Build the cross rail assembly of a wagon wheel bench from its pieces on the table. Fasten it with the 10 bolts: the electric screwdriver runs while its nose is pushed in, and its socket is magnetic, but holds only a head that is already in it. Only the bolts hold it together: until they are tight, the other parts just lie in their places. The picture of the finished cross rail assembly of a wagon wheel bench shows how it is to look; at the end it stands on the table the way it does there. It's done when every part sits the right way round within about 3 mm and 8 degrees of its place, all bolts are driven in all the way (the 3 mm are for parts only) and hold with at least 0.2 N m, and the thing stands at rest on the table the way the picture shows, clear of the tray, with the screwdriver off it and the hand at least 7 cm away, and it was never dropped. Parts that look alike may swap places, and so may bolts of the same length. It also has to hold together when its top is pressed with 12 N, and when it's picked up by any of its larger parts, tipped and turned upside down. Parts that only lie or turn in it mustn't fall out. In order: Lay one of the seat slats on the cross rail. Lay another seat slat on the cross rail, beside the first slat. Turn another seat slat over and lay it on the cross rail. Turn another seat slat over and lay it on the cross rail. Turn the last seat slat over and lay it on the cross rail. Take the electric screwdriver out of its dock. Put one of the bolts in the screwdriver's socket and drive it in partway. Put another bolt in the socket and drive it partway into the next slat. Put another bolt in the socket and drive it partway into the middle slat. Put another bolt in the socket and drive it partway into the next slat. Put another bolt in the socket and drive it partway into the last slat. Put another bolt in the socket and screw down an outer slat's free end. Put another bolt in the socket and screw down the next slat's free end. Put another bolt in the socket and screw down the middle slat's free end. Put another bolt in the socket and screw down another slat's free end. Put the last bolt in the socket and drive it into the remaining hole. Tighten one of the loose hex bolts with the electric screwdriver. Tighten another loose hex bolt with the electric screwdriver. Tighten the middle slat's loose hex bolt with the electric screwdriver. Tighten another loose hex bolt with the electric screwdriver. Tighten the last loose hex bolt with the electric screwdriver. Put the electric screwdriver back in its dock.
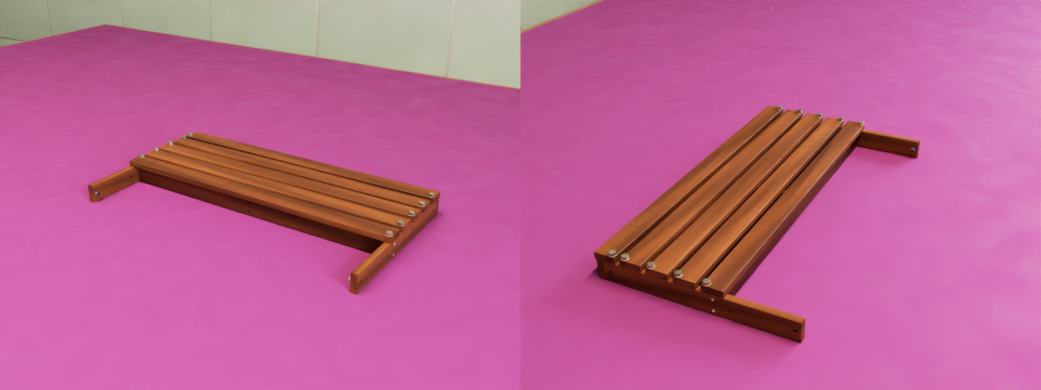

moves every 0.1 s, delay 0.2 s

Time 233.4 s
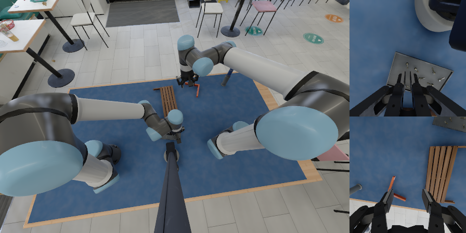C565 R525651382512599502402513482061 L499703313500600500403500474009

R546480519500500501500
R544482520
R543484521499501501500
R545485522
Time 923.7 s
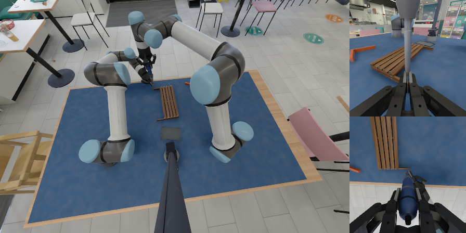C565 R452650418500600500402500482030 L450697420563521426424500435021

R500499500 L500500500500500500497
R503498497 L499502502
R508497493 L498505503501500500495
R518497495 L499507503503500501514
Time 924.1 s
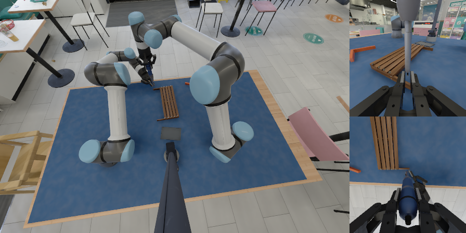C565 R452650418500600500402500482030 L450697420563521425424500435009

R527499501 L502506502506500502510
R537500507 L507504499510501504500
R545501510 L511502497513501506484
R547503511 L513501496513501507500
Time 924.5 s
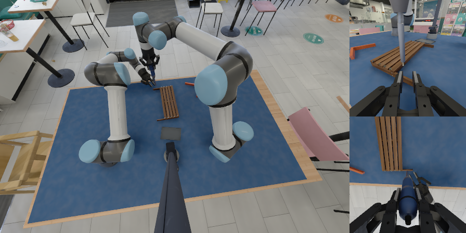C565 R461650417500600500402500482030 L451700421563527427424502435010

R543503510 L512502497513502507500
R534504508 L510502498511502505500
R525504506 L508500499509501504500
R515506503 L505503500506500503500
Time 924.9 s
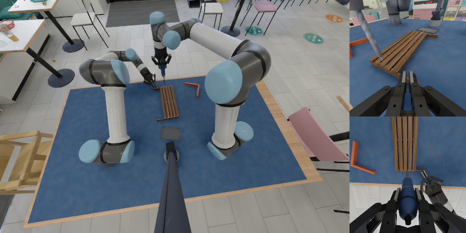C565 R480651421500600500402499482030 L456701420557545432421507439005

R507507502 L503504500504500502500
R502506501 L501507500
L501506501
L501505500
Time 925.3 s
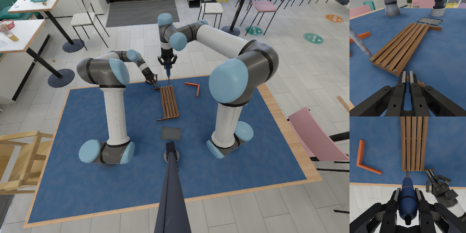C565 R486655423500600500402500482030 L458702420555552435421509440005

hold
L500505500501500500500
hold
hold
hold
hold
hold
R500499500
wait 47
R500500500
R500501500
R500502500
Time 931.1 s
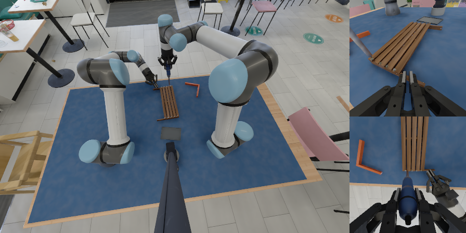C565 R486655423500600500402500482030 L458703420555552435421508440005

R500502500
R500502500
hold
hold
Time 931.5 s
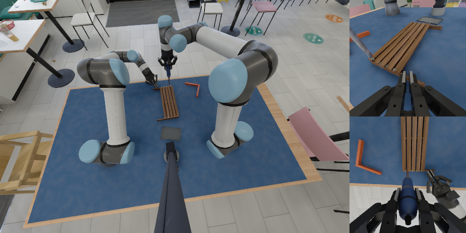C565 R486656423500600500402500482030 L458703420555552435421508440005

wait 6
R500500500
hold
hold
R499499500
R499500500
hold
R500501500
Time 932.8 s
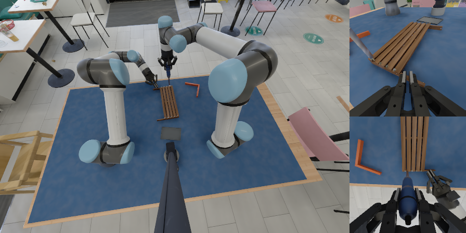C565 R486656423500600500402500482030 L458703420555552435421508440005

R500501500
R500501500
R500501500
hold
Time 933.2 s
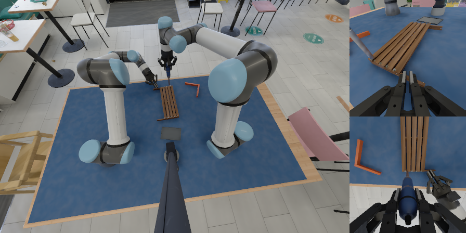C565 R486657423500600500402500482030 L458703420555552435421508439005

hold
hold
hold
hold
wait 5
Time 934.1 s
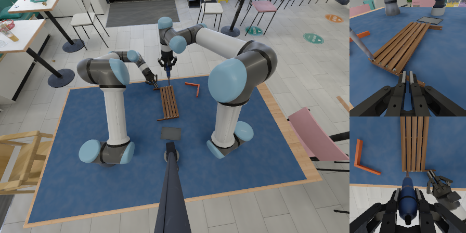C565 R486657423500600500402500482030 L458703420555552435421508439005

hold
hold
hold
hold
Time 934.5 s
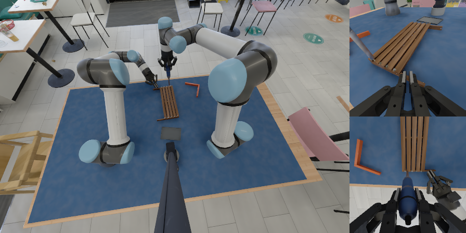C565 R486657423500600500402500482030 L458703420555552435421508439005

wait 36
R500500500
R501501500
R501502500
hold
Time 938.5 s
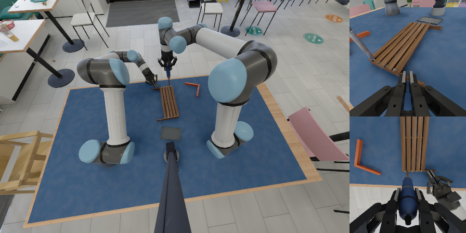C565 R486658423500600500402500482030 L458703420555552435421508439005

hold
R500501500
R500502500
hold
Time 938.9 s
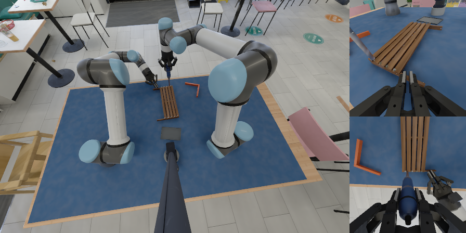C565 R486658423500600500402500482030 L458703420555552435421508439005

R500501500
hold
hold
hold
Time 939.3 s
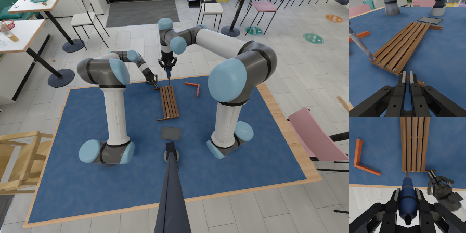C565 R486658423500600500402500482030 L458703420555552435421508439005

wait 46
R499501500
hold
R498501499
hold
hold
R499501500
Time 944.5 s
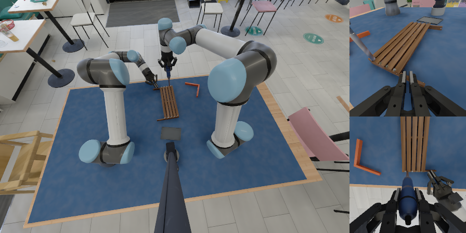C565 R485658423501600500402501482030 L458703420555552435421508439005

hold
R500501500
R501501500
R502501501
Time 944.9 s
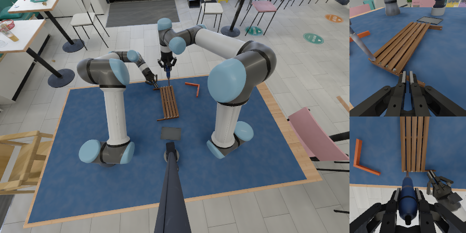C565 R485658423501600500402501482030 L458703420555552435421508439005

hold
hold
hold
hold
